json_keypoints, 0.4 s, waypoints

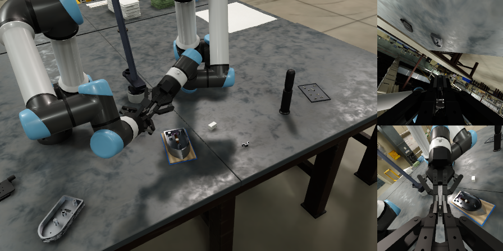R 472 -136 241, -70 62 -36, 71 50 -50, 8. L 436 -107 217, 36 -86 -36, 71 50 -49, 7. Camera 1306 -400 865, -70 36 -62, 49 87 -5
{"right": {"points": [555.9, -210.5, 284.1, 462.5, -142.9, 248.0, 482.3, -128.8, 234.1]}, "left": {"points": [392.7, -4.3, 260.6, 445.3, -100.6, 210.1, 425.8, -114.4, 223.5]}}

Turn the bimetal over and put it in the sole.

{"right": {"points": [577.7, -232.0, 297.3, 483.9, -164.6, 261.5, 504.4, -150.0, 247.1]}, "left": {"points": [393.8, -0.9, 260.0, 441.5, -98.9, 208.7, 427.9, -109.1, 219.5]}}
